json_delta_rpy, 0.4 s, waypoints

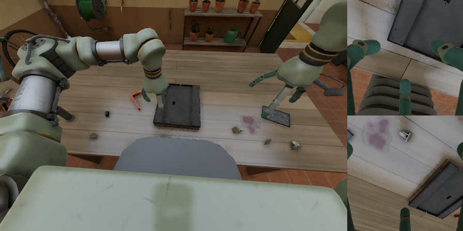R 394 -325 1028, 0 0 -100, 0 100 0, 142, tips 0 -82 147, 71 41 147, -71 41 147. L 428 97 936, 0 0 -100, 79 -61 0, 77, tips 0 48 147, 40 -23 147, -40 -23 147. Base. Camera 95 3 1350, 53 4 -85, 7 -100 0

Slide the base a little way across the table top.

{"right": {"position": {"x": -4.6, "y": -20.4, "z": -6.0}, "rotation": {"roll": -0.3, "pitch": 0.0, "yaw": 0.0}}, "left": {"position": {"x": -57.1, "y": -44.0, "z": -60.0}, "rotation": {"roll": 0.2, "pitch": 0.0, "yaw": 26.0}, "grip": 0.77, "thumb": {"thumb_x": 0.0, "thumb_y": 15.4, "thumb_z": -0.4}, "index": {"index_x": 15.1, "index_y": -8.7, "index_z": -0.4}, "middle": {"middle_x": -15.2, "middle_y": -8.7, "middle_z": -0.4}}}
